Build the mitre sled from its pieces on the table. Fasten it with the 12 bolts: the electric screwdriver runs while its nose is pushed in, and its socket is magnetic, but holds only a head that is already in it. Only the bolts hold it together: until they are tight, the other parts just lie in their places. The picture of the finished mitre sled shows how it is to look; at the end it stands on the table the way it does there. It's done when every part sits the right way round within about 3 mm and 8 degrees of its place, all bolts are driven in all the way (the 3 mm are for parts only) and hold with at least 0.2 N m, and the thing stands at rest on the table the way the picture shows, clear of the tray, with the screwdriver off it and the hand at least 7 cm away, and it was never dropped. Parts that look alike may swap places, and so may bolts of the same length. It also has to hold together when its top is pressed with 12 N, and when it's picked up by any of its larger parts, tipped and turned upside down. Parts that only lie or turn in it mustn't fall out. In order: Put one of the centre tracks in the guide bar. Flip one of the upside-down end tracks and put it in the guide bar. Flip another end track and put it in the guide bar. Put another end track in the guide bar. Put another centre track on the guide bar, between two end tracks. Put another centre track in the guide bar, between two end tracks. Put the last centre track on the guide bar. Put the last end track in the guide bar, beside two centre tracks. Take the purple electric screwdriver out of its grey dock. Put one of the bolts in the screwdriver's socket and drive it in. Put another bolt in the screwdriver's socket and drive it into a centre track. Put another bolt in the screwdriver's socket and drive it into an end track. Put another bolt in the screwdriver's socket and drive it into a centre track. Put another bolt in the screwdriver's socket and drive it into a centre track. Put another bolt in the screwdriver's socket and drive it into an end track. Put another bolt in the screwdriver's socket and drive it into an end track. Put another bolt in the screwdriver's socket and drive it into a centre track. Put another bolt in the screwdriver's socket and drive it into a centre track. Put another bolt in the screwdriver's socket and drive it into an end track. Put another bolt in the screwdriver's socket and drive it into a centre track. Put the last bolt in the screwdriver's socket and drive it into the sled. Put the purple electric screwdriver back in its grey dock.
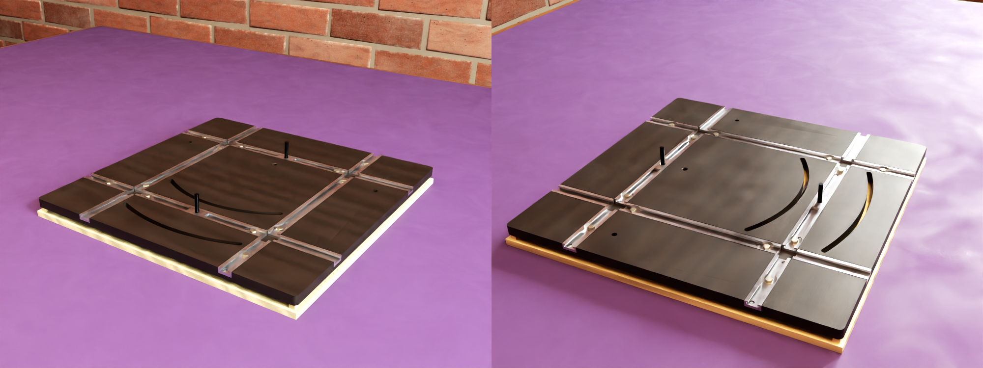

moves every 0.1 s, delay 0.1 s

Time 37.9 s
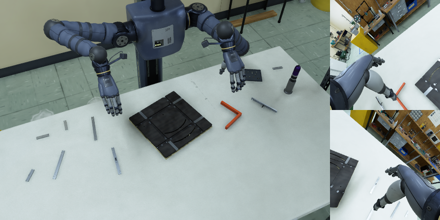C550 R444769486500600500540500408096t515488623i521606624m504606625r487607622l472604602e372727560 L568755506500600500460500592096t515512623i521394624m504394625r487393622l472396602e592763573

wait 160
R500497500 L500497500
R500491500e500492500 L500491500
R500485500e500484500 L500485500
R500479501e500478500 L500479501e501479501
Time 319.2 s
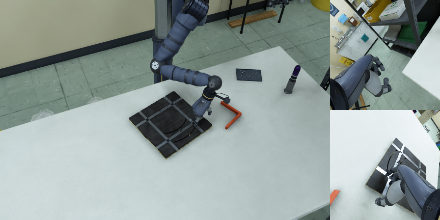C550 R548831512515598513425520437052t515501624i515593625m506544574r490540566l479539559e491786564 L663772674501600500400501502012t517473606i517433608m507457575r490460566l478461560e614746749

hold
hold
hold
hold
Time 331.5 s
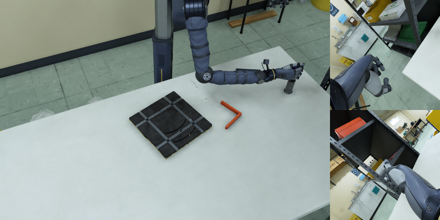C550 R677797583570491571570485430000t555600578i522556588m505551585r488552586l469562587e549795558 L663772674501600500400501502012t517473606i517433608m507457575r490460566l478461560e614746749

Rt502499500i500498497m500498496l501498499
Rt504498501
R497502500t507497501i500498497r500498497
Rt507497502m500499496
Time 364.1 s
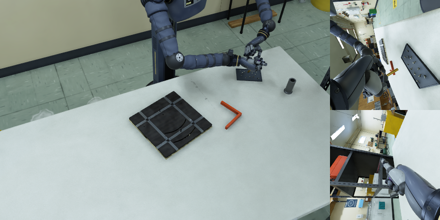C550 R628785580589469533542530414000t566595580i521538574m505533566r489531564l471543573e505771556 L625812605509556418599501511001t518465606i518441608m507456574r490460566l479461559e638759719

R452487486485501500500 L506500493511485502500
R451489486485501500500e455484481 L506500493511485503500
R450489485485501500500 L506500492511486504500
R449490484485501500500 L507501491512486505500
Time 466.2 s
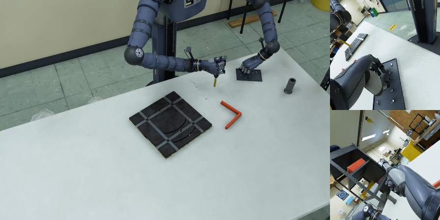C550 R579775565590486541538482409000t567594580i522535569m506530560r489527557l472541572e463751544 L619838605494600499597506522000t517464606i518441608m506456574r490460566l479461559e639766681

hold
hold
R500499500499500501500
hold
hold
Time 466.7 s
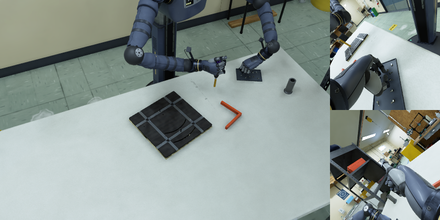C550 R578775564590487541538482409000t567594580i522535569m506530560r489527557l472541572e462751544 L619838605494600499597506522000t517464606i518441608m506456574r490460566l479461559e639766681

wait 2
R500500501
hold
L500500501
L499501503
L498502505
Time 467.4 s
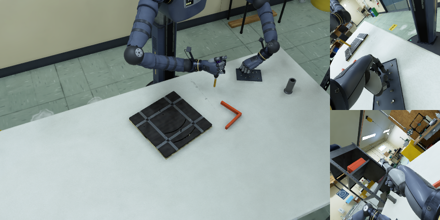C550 R578775565590487541538482409000t567594580i522535569m506530560r489527557l472541572e462751544 L619838605494600499597506522000t517464606i518441608m506456574r490460566l479461559e639766682

L497503508
R500499500 L497505509
L497506507
L498506504
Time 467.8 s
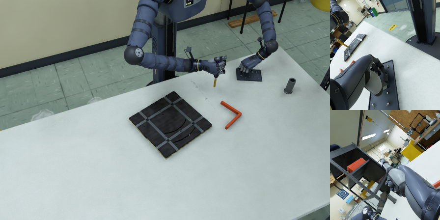C550 R578775565590487541538482409000t567594580i522535569m506530560r489527557l472541572e462751544 L618840609494600499597506522000t517464606i518441608m506456574r490460566l479461559e639767684

L500504501
L500503499
hold
hold
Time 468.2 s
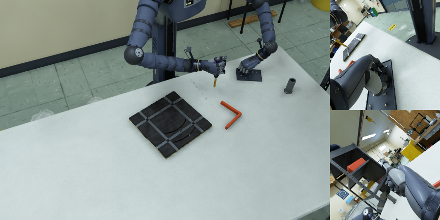C550 R578775564590487541538482409000t567594580i522535569m506530560r489527557l472541572e462751544 L618841609494600499597506522000t517464606i518442608m506456574r490460566l479461559e639767684

hold
Lt500501501
Lt500498501i500503500
Lt500497500i501505500
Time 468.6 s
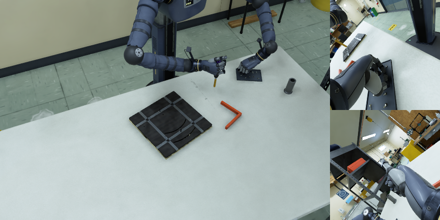C550 R578775564590487541538482409000t567594580i522535569m506530560r489527557l472541572e462751544 L618841609494600499597506522000t518464606i518442608m506456574r490460566l479461559e639767684

hold
Lt500497500i501505500
Lt500497500
hold
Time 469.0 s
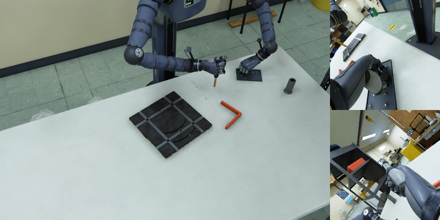C550 R578775564590487541538482409000t567594580i522535569m506530560r489527557l472541572e462751544 L618841609494600499597506522000t518461606i519447608m506456574r490460566l479461559e639767684

Lt500500499i500501499
Lt500498498i500503498m500500497r500499498l500499498
L500496501r500500497l501500497
L500490500m500500497r500500497l501500497
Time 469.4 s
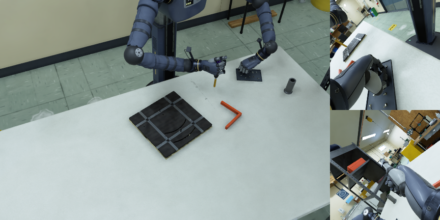C550 R578775564590487541538482409000t567594580i522535569m506530560r489527557l472541572e462751544 L617841609494600499597506522000t517461606i519448608m506456572r490460564l479461558e639767684

L500489500m500500497r500500497l500500497
Lm500500497
Lm500500497r500499498l500499499
hold
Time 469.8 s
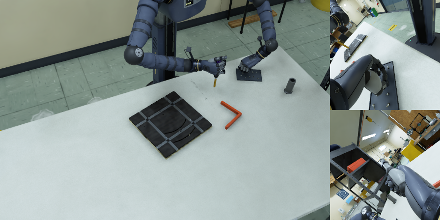C550 R578775564590487541538482409000t567594580i522535569m506530560r489527557l472541572e462751544 L618838609494600499597506522000t517461606i519448608m506456568r490459561l479460555e639766685

hold
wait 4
L501498500497501500500
L502496500494502501500
L503494501491504502500
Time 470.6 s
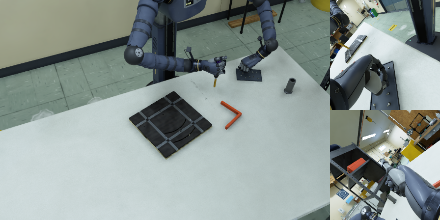C550 R578775564590487541538482409000t567594580i522535569m506530560r489527557l472541572e462751544 L618837608494600495598507521000t517461606i519448608m506456568r490459561l479460555e640766686

R501499501500500500500 L502492501487505502500
R506500502502500500500 L503492501484505502500
R514501504504500500500 L503493500483505502500
R526503507507499500500 L504496500484505502500
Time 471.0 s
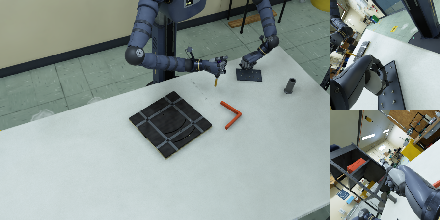C550 R581775565590485541538485409000t567594580i522535569m506530560r489527557l472541572e465752543 L619834608490596474599513511000t517461606i519448608m506456568r490459561l479460555e640766693

R538504511510499500500 L503497500484505502500
R546504513513499501500e544517502 L503498501483504501500
R549505514514499501500 L503499500482503500500
R550506515514499500500e548517509 L503500500482502499500
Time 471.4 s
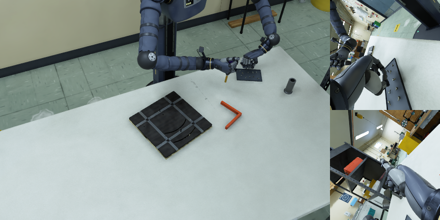C550 R600777570589477539540501409000t567594580i522535569m506530560r489527557l472541572e483760545 L620832607486586451599516501000t517461606i519448608m506456568r490459561l479460555e638768700

R550509515514499500500 L503501500482501498500
R550510514514500501500e547516517 L503502499483500497500
R549512514514500501500 L503503499484500497500
R547511514514500501500e544512522 L502504499483499496500
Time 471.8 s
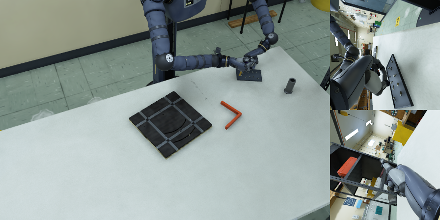C550 R622781577588468535542520411000t567594580i522535569m506530560r489527557l472541572e503768552 L622832606489572431599512496000t517461606i519448608m506456568r490459561l479460555e635770706

R543513514513500501500 L502505499483498495500
R533514513509500501500 L502505499485497494500t500498500
R521515511506500501500 L502505499487497495500
R509515509e512506513 L500504499491498496500
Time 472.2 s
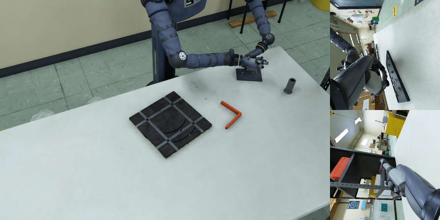C550 R637787582588463530542533416000t567594580i522535569m506530560r489527557l472541572e516772562 L623834605497555416600503498000t517460606i519448608m506456568r490459561l479460555e630774711

R502515509 L500503499494498497500
R500511506
R500506504
hold
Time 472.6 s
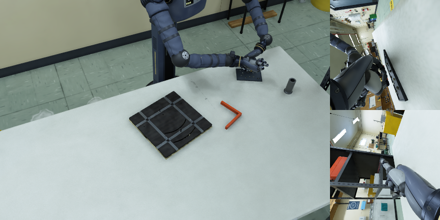C550 R637791585588463530542533416000t567594580i522535569m506530560r489527557l472541572e518774565 L624835604500550413600500500000t517460606i519448608m506456568r490459561l479460555e628776712

R499501501
R499500500
hold
hold
hold
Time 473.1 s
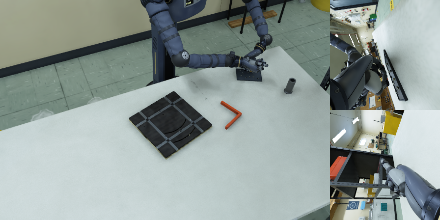C550 R637792585588464530542533416000t567594580i522535569m506530560r489527557l472541572e518775565 L623835605500550414600500500000t517460606i519448608m506456568r490459561l479460555e628776712

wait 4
Lt501498499i501504498
L500500499t501496498i501505497m500500498r500499498l500499498
L501499499t501495497m500500497r500500497
L501499498i501506496r500500497
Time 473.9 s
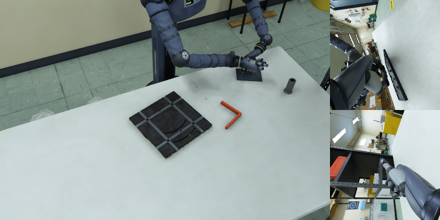C550 R637792585588464530542533416000t567594580i522535569m506530560r489527557l472541572e518774565 L624835604500550414600500500000t518460606i519448608m506456566r490459559l479459554e628776712

L502498498m500499497r500499497l500499498
L502498498
L502498498l500499498
L500498497r499499499
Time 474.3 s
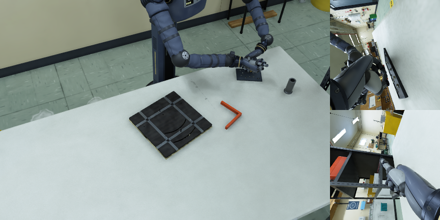C550 R637792585588464530542533416000t567594580i522535569m506530560r489527557l472541572e518774565 L625834603500550414600500500000t518460606i519448608m506455563r490458557l478458552e628776711

Lm500500499
L499499498
L499499497
L500500497t500495497
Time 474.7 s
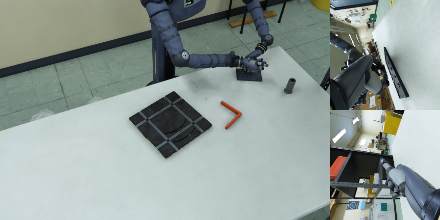C550 R637792585588464530542533416000t567594580i522535569m506530560r489527557l472541572e518774565 L624834602500550414600500500000t518460606i519448608m507455563r490457556l478458551e628776710

L500500497
hold
L500500499
hold
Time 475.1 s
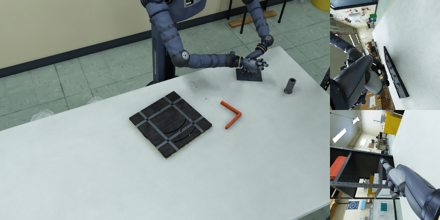C550 R637792585588464530542533415000t567594580i522535569m506530560r489527557l472541572e518774565 L624834602500550414600500500000t518461606i519448608m507455562r490457556l478458551e628776710

hold
hold
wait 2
L500499500501500500500t500493497i502507496
L500499500503500500500t500493496
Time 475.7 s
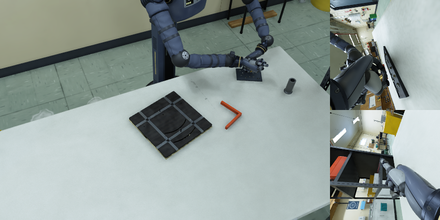C550 R637792585588464530542533415000t567594580i522535569m506530560r489527557l472541572e518774565 L625834602500551414600501500000t518461606i520448608m507455562r490457556l478458551e629776710

L500498501507500499500
L499498501511500499500
L499497501513500500500i497506496
L499497501514500500500
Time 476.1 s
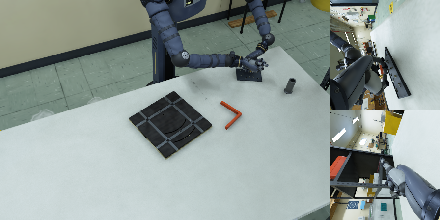C550 R637792585588464530542533416000t567594580i522535569m506530560r489527556l472541572e518774565 L625834602500562422600500500000t517460606i523449608m507455562r490457556l478458551e632772708

L499497501511500500500
L500498501508500500500i501508495
hold
hold
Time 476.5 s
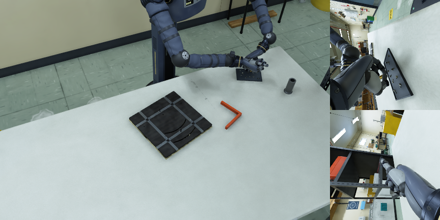C550 R637792585588464530542534416000t567594580i522535569m506530560r489527556l472541572e518774565 L625833603500572430600500500000t517460606i519448608m507455562r490457556l478458551e635769705

L500498500497501500500
L500497498494501500500
L500495497492500500500
L500495497491499500500
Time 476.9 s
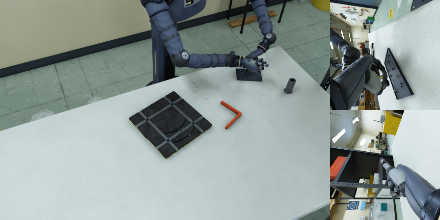C550 R637791585588464530542533416000t567594580i522535569m506530560r489527556l472541572e518774565 L625833602500566425600500499000t518460606i519448608m507455562r490457556l478458551e634770707

L500495497492500500500
L500496497494500500500
R499502502501500500500
L500496498
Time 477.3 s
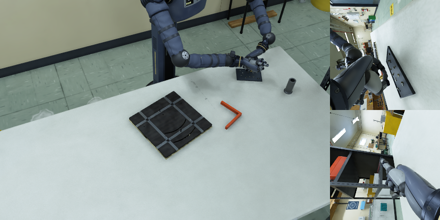C550 R637791585588464530542534416000t567594580i522535569m506530560r489527556l472541572e518774565 L625832601500560420600500500000t519460606i519449608m507455562r490457556l478458551e632772708

R499502502 Lt499493497i501506496
L500497499t499494497
Lm500500501
hold
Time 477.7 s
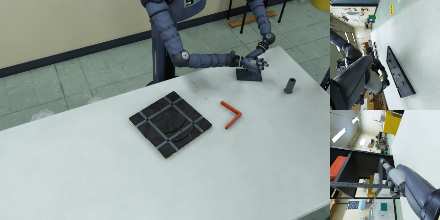C550 R637791585588464530542534416000t567594580i522535569m506530560r489527556l472541572e518774565 L624832602500560420600500500000t519460607i519449608m507455562r490457556l478458551e632772708

L500498499t499496498i501505497
L500500500i501504497
L500501501t499497498m500500501r500500501l500501501
L500503502i501503498m500500502
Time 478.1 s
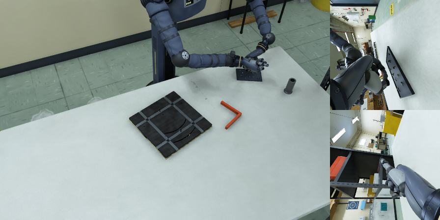C550 R637791585588464530542534416000t567594580i522535569m506530560r489527556l472541572e518774565 L625832602500560420600500500000t519460607i519449608m507455563r490457556l478458551e632772709

L500506504t498498499r500501502l501501502
L500508505m500500502r500501502l501501502
L500508506i500503498m500501502r500501502
L499508506t501498499i500502498m500501503r500500502l500500502
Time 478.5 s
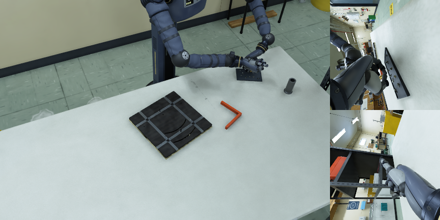C550 R637792585588463529542534416000t567594580i522535569m505530560r489527556l472541572e518775566 L625835604500560420600500500000t516460606i520449608m507456566r490458559l479460553e631773709

L499505504r500500502l500500502
L500502502i500501499m500500502
L500501501t501498499
hold
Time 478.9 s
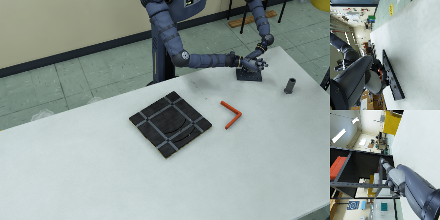C550 R637792585588463529542534416000t567594580i522535569m505530560r489527556l472541572e518775565 L625837605500560420600500500000t517459606i519449607m507456568r490458561l478460555e631773710

hold
hold
hold
hold
R500497498 L500498502t501499500i500501500m500500501r500501501l501501501
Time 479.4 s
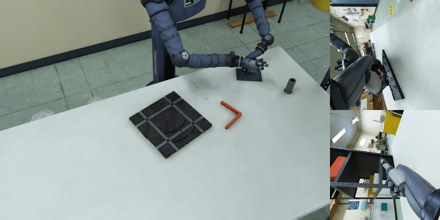C550 R637792585588464529542534416000t567594580i522535569m505530560r489527556l472541572e518775565 L625837605500560420600500500000t517459606i519449607m507456568r490458561l478460555e631773710

R499493496 L500496505t501502500i500496500m500500502r500501503l501501502
R494488491499501501500 L501493506501497500500t501505500i499493500m500501504r500501505l501502503
R487486487498502502500e488492484 L502490505503494501500t500505500i499493500
R474487483496504503500 L503488501506490501500i499495501m500500502l500500502
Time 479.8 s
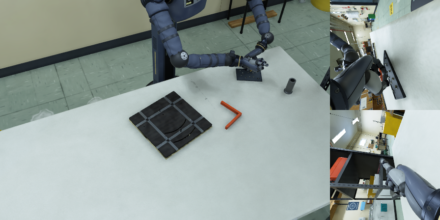C550 R635788581589465528540533415000t567594580i522535569m505530560r489527556l472541572e515772561 L625834607503561421600501504000t518463606i519443607m507457572r490460565l479462558e632771713

R462490483494506504500e468493479 L504489496508486501500m500499502
R453493482493508504500 L505489492509484501500
R449494482493508504500e459492482 L506489490510484502500l500500501
R448495482493508505500 L507489489511485503500
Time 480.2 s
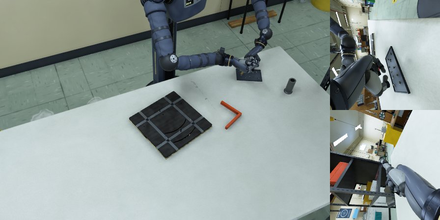C550 R616785573594473522529527408000t567594580i522535569m505530560r489527556l472541572e499769553 L628830604518572433596500526001t517465606i518441608m507456574r490460566l479461559e636765713

R450494482493509504500 L507490489511485504500
R450495482493509504500e460490491 L507490489511485505500
R450495482492509503500 L508490490512485506500
R450495481492509503500 L508490490512486507500
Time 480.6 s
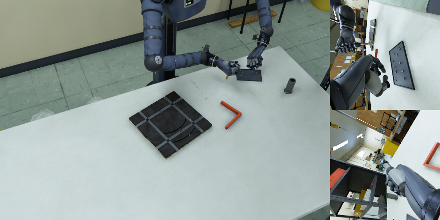C550 R594783565598481511515518403000t567595580i522535569m505530560r489527556l472541572e480765548 L632826600526583451588501547001t517465606i518441608m507456574r490460566l479461560e641760708

R449495481493509503500e458486497 L507492490512487507500
R449495481493509503500 L507492489512487508500
R451495482493508502500 L508493489512488509500
R451496483493508502500e462484503 L509493489512488510500
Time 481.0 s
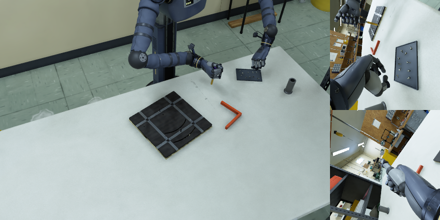C550 R572781556599487500501508400000t567595580i522535569m505530560r489527556l472541572e462759548 L635823596522593471578501563001t517465606i518441608m507456574r490460566l479461560e643758699

R450497482492509502500 L509493489512489510500
R449497480492510502500 L509494490512490511500
R448497480493509501500 L509495490511490511500
R448497481493509501500e468478510 L508497491510492510500
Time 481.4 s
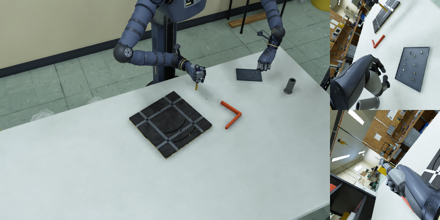C550 R550780547599489488487496401000t567595580i522535569m505530560r489527556l472541572e445751551 L639821592509599491566501575001t517465606i518441608m507456574r490460566l479461560e644758690

R449496482493509501500 L507501492508493509500
R451496482493509501500 L505504495505495506500
R453499483493509501500 L503506498503498503500
R461504487494508501500 L500504500
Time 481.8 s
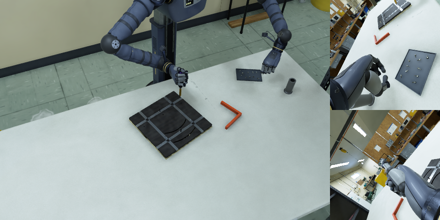C550 R528779538596488476474486404000t567595580i522535569m505530560r489527556l472541572e433741556 L641822590500600500561500579001t517465606i518441608m507456574r490460566l479461560e643759683

R471509490496506501500 L500502501
R484515493498503500500
R495519497499501500500
R500518500
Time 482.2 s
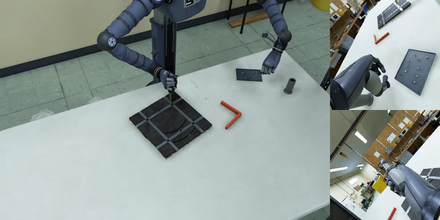C550 R520785535595487471469481407000t567595580i522535569m505530560r489527556l472541572e432743557 L641823590500600500561500579001t517465606i518441608m507456574r490460566l479461560e643759683

R500512500
R500506501
hold
hold
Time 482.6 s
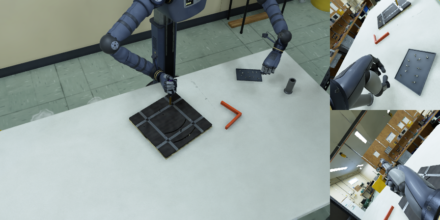C550 R520789535595487471469482407000t567595580i522535569m505530560r489527556l472541572e434745556 L641823590500600500561500579001t517465606i518441608m507456574r490460566l479461560e643759683

hold
hold
hold
hold
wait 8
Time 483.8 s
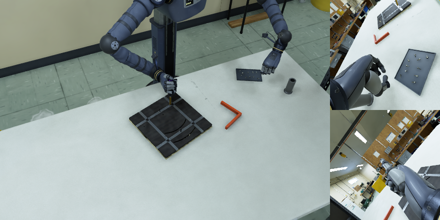C550 R520789535595487471469482407000t567595580i522535569m505530560r489527556l472541572e434745556 L641823590500600500561500579001t517465606i518441608m507456574r490460566l479461560e643759683

hold
hold
hold
hold
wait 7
